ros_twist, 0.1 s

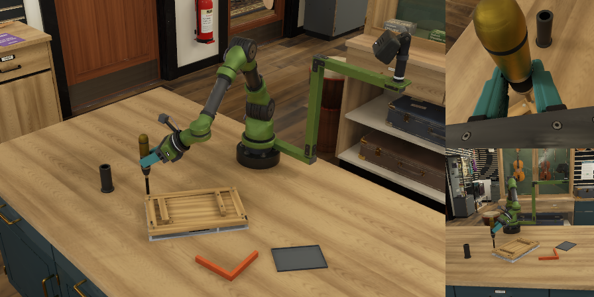R 493 -40 186, 44 -69 -57, -84 -54 0, 31. Camera 1329 1145 1051, -61 -61 -50, -71 70 0

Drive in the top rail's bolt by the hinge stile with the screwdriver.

twist: {linear: {x: 0.019, y: 0.003, z: 0.003}, angular: {x: 0.00, y: 0.00, z: 0.00}}
gripper: {position: 0.000}
